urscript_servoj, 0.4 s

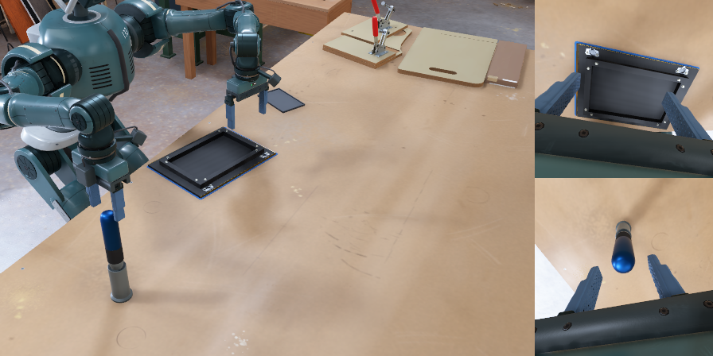R joints 117 52 -107 51 -81 104 -82, 525 -491 248, 0 -1 -100, 99 -16 0, 62. L joints 100 22 -88 81 -81 97 45, 508 82 171, 0 0 -100, -25 -97 0, 110. Torso joints 273. Base. Camera 1250 -1172 991, -39 72 -58, 87 49 2
servoj([2.0466, 0.9069, -1.8600, 0.8985, -1.4094, 1.8227, -1.4385]) # right
rq_move(111) # right
servoj([1.7448, 0.3889, -1.5404, 1.4118, -1.4201, 1.6908, 0.7774]) # left
rq_move(0) # left
set_torso([0.273])
set_base([0.000, 0.000, 0.0000])

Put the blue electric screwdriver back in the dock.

servoj([2.0782, 0.8640, -1.8508, 0.8269, -1.4171, 1.8753, -1.4693]) # right
set_base([0.000, 0.000, -0.0001])
